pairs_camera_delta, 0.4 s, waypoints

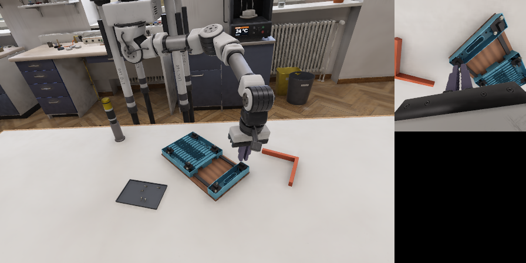R 151 83 693, -3 75 66, -98 11 -16, 6. Base. Camera 573, -8 -81 -58

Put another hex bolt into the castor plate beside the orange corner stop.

position x=+3 y=+20 z=+4 grip=-6
